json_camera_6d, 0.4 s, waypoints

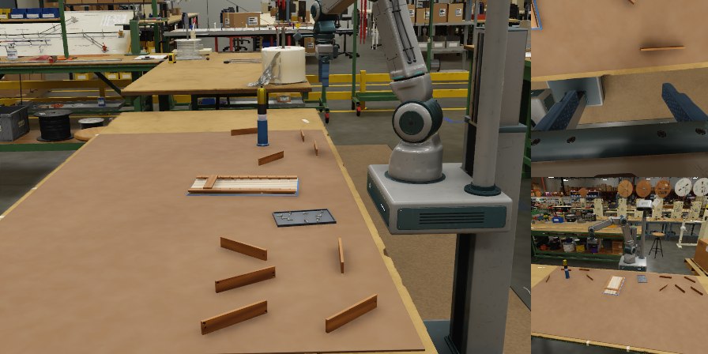R 192 -318 2027, 2 96 29, -1 -29 96, 110. Base. Camera 547, -2 -96 -28
{"arm": {"position": [0.192, -0.318, 2.027], "rotation": [-1.000, 0.018, -0.005, -0.010, -0.285, 0.958], "gripper": 0.110}, "base": [0.000, 0.000, 0.000]}

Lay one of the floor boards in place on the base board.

{"arm": {"position": [0.191, -0.324, 2.033], "rotation": [-0.999, 0.001, 0.054, 0.051, -0.286, 0.957], "gripper": 0.070}, "base": [0.000, 0.000, 0.000]}
